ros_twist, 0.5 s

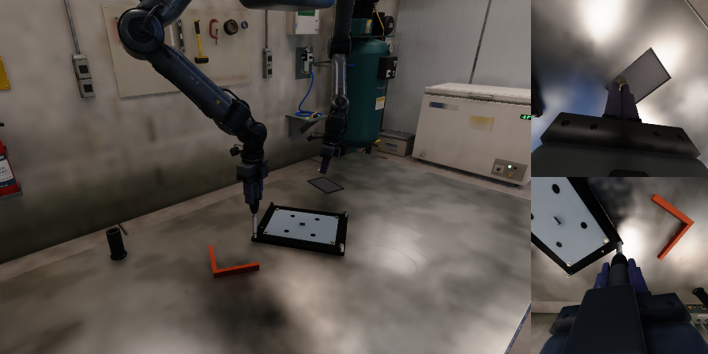R 130 -262 161, 0 1 -100, 22 -98 -1, 32. L 27 198 95, -14 -7 -99, -45 89 0, 5. Base. Camera 814 -782 608, -70 58 -40, 64 77 -1

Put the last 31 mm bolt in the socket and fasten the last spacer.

right_twist: {linear: {x: 0.000, y: 0.002, z: -0.004}, angular: {x: 0.00, y: 0.00, z: 0.00}}
right_gripper: {position: 0.022}
left_twist: {linear: {x: 0.003, y: -0.063, z: 0.014}, angular: {x: -0.25, y: 0.25, z: 1.11}}
left_gripper: {position: 0.000}
cmd_vel: {linear: {x: 0.000, y: 0.000}, angular: {z: 0.000}}
